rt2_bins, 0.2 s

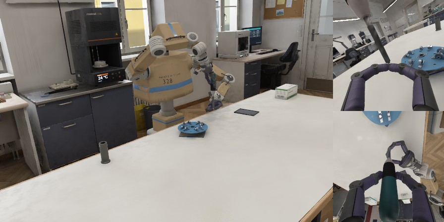R 451 11 269, 12 34 -93, -94 35 1, 24, tips 0 -19 145, 0 21 146. L 455 12 112, 62 -79 0, -73 -57 -37, 0, tips 0 7 129, 0 -6 130. Base. Camera 1536 -1216 643, -75 59 -31, 63 77 -7

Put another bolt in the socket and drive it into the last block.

0 128 128 128 128 128 128 237 128 128 128 128 128 128 129 129 128 128 128 128 255 128 128 128 128 128 128 128 128 128
